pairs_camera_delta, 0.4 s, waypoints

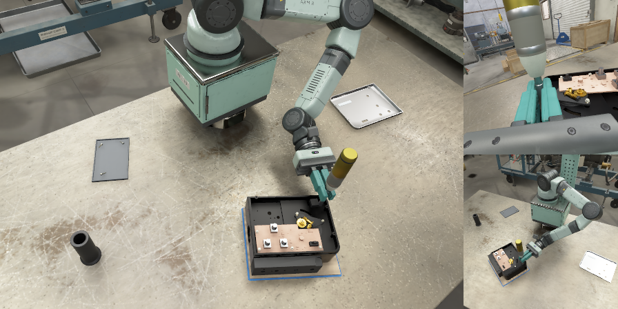R 232 97 846, 20 82 -54, -98 12 -18, 10. Camera 829, 8 -60 -80

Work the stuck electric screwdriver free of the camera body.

position x=+0 y=+0 z=+0 rotation rx=-0.4 ry=-0.8 rz=+0.7 grip=-10
